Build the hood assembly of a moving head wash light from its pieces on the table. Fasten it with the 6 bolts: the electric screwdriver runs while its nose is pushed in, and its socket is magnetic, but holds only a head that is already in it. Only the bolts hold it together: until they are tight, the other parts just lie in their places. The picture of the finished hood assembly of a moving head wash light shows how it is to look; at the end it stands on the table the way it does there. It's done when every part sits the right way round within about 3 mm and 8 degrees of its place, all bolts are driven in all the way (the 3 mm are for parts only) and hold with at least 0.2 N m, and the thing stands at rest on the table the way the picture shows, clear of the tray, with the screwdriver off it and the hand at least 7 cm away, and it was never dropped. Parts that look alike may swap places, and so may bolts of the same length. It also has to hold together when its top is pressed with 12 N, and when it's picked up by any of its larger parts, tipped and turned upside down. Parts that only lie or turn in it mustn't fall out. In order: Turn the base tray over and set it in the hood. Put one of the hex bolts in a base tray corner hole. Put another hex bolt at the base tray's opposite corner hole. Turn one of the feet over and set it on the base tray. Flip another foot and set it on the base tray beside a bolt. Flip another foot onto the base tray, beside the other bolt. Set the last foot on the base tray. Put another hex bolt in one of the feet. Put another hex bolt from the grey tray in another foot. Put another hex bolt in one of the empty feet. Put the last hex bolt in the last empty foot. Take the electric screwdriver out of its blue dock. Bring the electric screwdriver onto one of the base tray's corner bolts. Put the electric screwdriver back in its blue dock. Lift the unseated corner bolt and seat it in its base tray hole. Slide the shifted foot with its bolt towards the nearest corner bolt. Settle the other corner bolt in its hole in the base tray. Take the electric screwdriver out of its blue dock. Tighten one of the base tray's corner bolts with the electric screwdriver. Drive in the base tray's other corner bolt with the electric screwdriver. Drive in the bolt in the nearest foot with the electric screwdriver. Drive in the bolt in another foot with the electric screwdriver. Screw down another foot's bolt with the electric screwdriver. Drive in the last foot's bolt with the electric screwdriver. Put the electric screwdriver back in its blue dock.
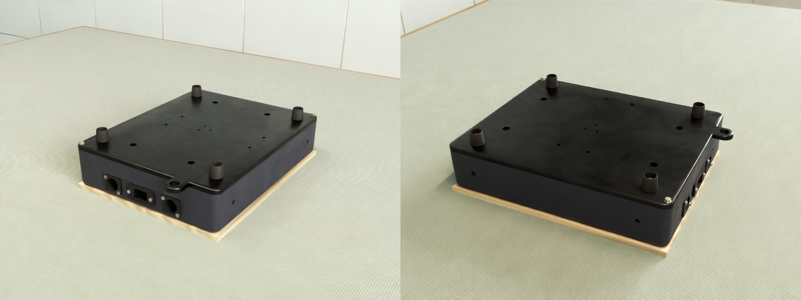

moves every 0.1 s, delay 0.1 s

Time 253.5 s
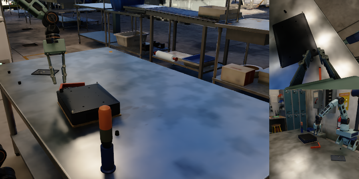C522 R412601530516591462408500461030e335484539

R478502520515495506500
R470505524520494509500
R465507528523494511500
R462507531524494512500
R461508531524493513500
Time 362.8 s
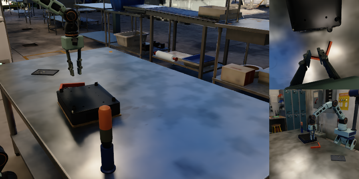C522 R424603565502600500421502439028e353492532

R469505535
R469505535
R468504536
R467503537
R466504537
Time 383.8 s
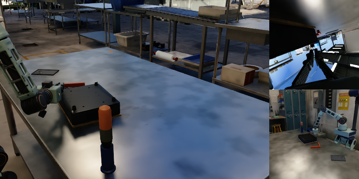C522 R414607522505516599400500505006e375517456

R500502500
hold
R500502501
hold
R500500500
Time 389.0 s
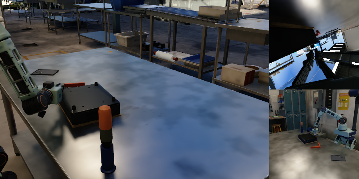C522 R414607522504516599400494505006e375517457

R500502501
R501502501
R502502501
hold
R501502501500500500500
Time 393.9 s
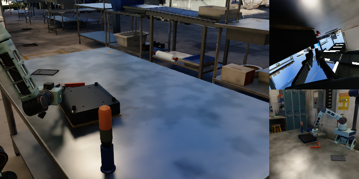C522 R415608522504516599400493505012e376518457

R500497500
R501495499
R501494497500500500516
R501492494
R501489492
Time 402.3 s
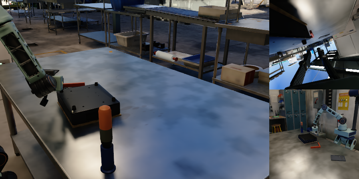C522 R408601529484530594401494486028e374507468

R478502543487481496500
R478502542488481495500
R477503543488480494500
R477504542489481493500
R476505542490481492500
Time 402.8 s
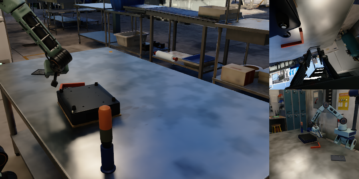C522 R396603553457553573413494452028e373499490

R477504542490481491500
R477504544490481491500
R477504544491481490500
R478504545492481489500
R478505544493482489500
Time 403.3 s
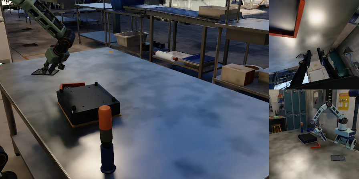C522 R383605576446572543435496424028e367496513

R479506542494482489500
R479506542495481488500
R479506542496481487500
R478507545497481487500
R478507547497481487500
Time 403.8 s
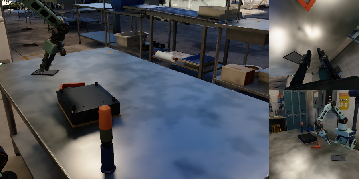C522 R372608599453587515465497406028e359498535

R480508545498482487500
R480508544500482487500
R479507542501481487500
R477508542502481487500
R479509542503482487500
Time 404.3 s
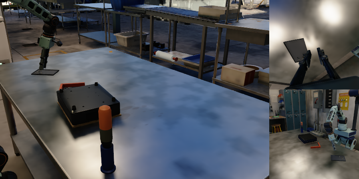C522 R361612622471596499497499400028e346506555

R479510543503482487500
R481510539504483488500
R482511533504485490500
R487511525504489493500
R493510517503493495500
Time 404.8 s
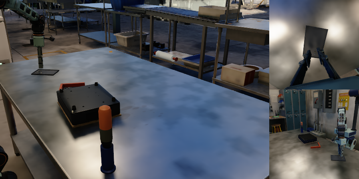C522 R349618646496600499533500406028e332515569

R497508509
R498506504501499499500
hold
hold
hold
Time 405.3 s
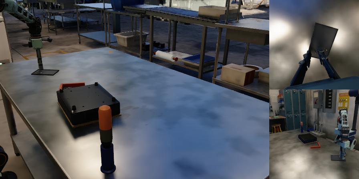C522 R347622651501600501540500408028e329518572

hold
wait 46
R500500500500500500485
R500501499
R500503498
R501505498
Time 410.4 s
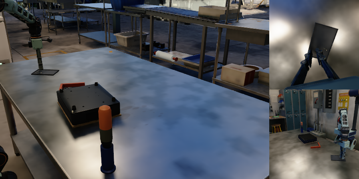C522 R347622650501600501539501408012e330518571

R501505498
R500505498499499501500
R500504499
R500504500500500500500
R500503500
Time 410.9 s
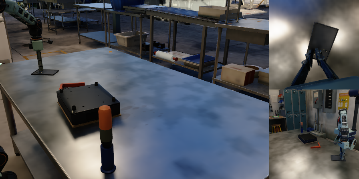C522 R347625650500600501540500408013e330519572

R500502500
R500503500
R499503500
R499503500
R500500500
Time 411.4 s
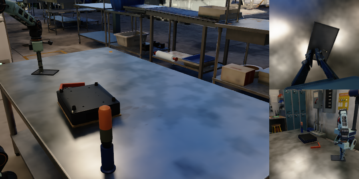C522 R347626649501600501540501408012e330519572

hold
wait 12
R500500500500500500487
hold
hold
hold
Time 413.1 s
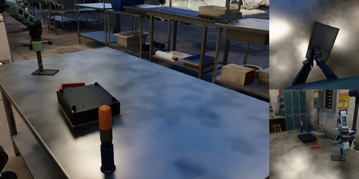C522 R347626649501600501540501408006e330519572

hold
R500499500
R500497500
R502495500
R504494499
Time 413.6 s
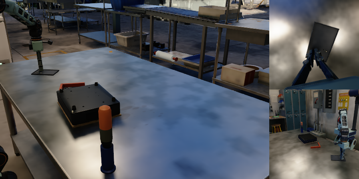C522 R347625649501600501540501408006e330519572

R511495497
R518496495
R524498493
R524500493
R519503495
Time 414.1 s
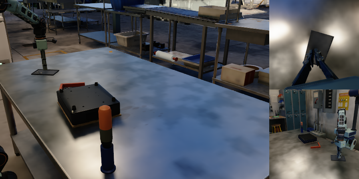C522 R354623648500600501540501408006e334518570

R513505496
R507506498
R502505499
R500504500
hold
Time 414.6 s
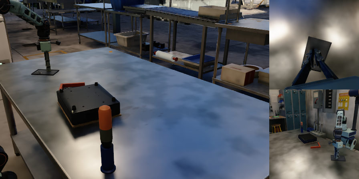C522 R361625646500600501540501408006e337520570

hold
hold
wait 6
R500500500500500500505
hold
R500500500500500500514
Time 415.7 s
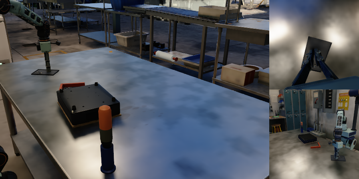C522 R361626646501600501540501408006e337520570

hold
R500500500500500500494
hold
R500501500
hold
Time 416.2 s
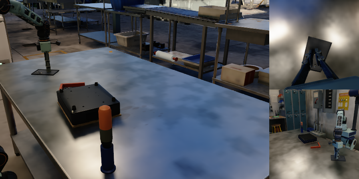C522 R361626646501600501540501408010e337520570

hold
R500500500500500500503
R499500500
R498500500
R496500499
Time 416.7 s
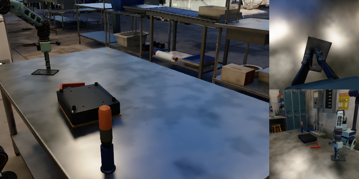C522 R361626646501600501540501408012e337520570

R494500498
R493499497
R493500497
R493500497
R494500497
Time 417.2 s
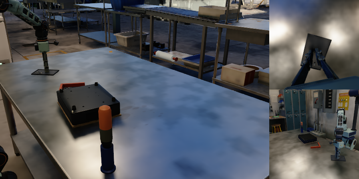C522 R358626645501600501540501408013e335518569

R496500498
R498500499
hold
hold
hold
hold
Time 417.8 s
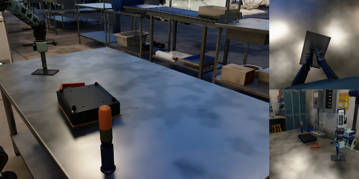C522 R356626644501600501540501408013e335516569

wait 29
R500500500500500500487
hold
hold
hold
hold
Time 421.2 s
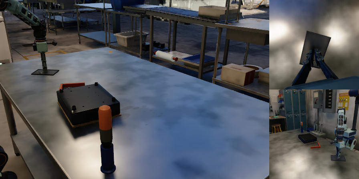C522 R356626644501600501540501408006e335516569

hold
R500499500
R499496500
R501492498500499500500
R504489495500497500500
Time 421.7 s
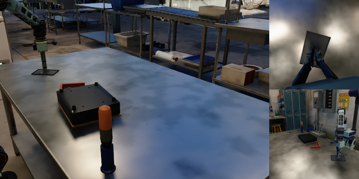C522 R356624644501600501540501408006e334516569

R510486490500493500500
R517485484500489500500
R525485477500485500500
R530487471500482500500
R533489467500479500500
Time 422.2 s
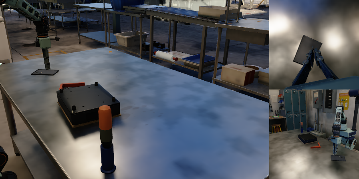C522 R363618637501600501554501416006e338509562

R534490467499478501500
R534490468498478501500
R534490466498478501500
R534490464496478502500
R534490465493478503500
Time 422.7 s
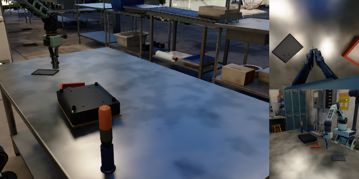C522 R383611617499600499586501449006e349501549

R533492466488479503500
R533492464484479504500
R533492465481479503500
R533494466480479502500
R532494466479479501500
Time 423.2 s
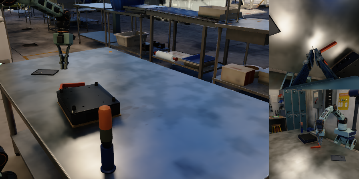C522 R402606598497596472599499487006e358508547

R530494467478480499500
R530493468478480497500
R531494468479480495500
R532494469480480494500
R533495469479479492500
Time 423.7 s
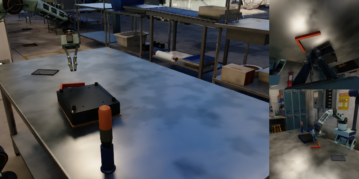C522 R417603582513581442598499521006e359518554

R532496470480480491500e494497503
R531495469481482490500
R532494467482485488500
R534493468481487487500
R533496469482491488500
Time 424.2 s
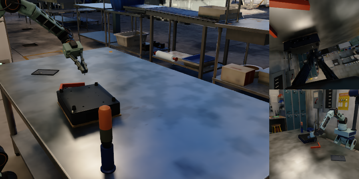C522 R437600563549547427584497555006e356517556

R531500470484495488500
R525503475487497489500
R518504481490498491500
R511505489494499495500
R505505496497500497500
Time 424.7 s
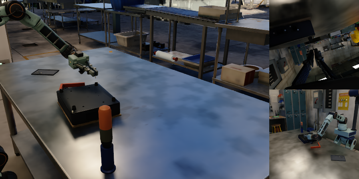C522 R450600550561518423579497561006e358528560

R502504499
hold
R500501500
hold
hold
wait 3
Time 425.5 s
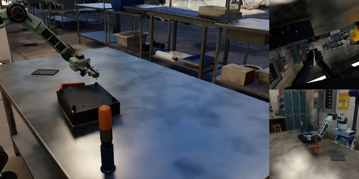C522 R451602549561516422579497561006e359531561

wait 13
R499502500
R498504501
R498505501500499500500
R498505501
R498505501
R499505502
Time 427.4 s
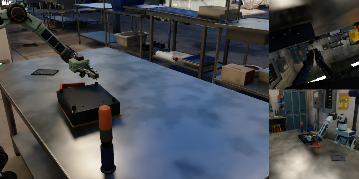C522 R451603549562516423578497562006e359532562

R499505501
R499505500
R500505500
R500504501
R500503500
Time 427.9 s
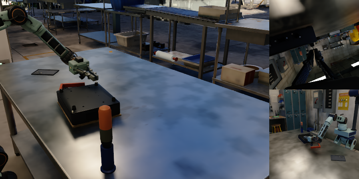C522 R450606550562516423578497562006e359534562

R500502500
hold
R500501500
R500502500
R500502500
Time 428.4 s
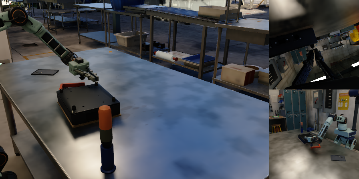C522 R450607550562516423578497562006e359535562

R500502500
hold
R500500500
hold
hold
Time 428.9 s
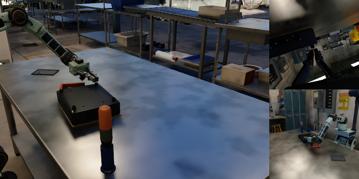C522 R450608550562515423578497562006e359535563

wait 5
R500501500
hold
R500502500
R499502499
hold
R500502498
R501502498
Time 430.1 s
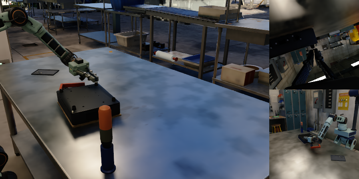C522 R450608550562515423578497562006e359535563

R502501499
hold
R502501500
R501500501
R500500502
